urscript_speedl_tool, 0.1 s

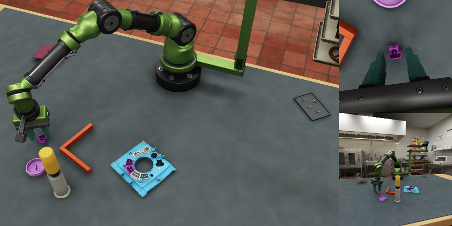R -408 957 738, -2 99 13, -99 0 -16, 39. Camera 993, 0 76 65, 100 0 0

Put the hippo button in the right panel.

speedl(in_tool([0.006, -0.001, 0.032, 0.00, 0.00, 0.00]), a=5)
rq_move(149)
